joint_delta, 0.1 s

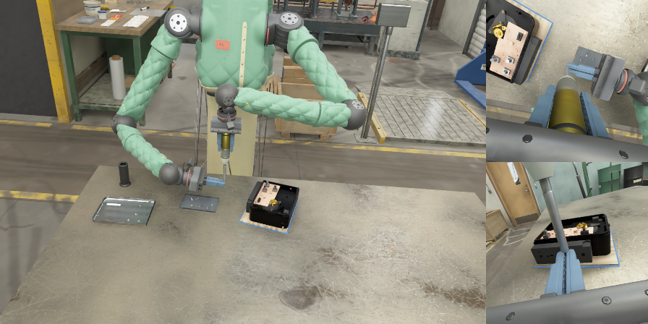R joints 16 31 -39 101 -69 52 -80, 643 7 107, 1 99 -12, 100 -1 0, 2. L joints 64 31 -73 116 71 -102 79, 643 16 268, 0 0 -100, 0 -100 0, 34. Torso joints 796. Base. Camera 2036 102 1041, -86 -1 -51, -4 100 5

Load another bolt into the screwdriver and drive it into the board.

R499499502500504501498498 L497501500500500504498467
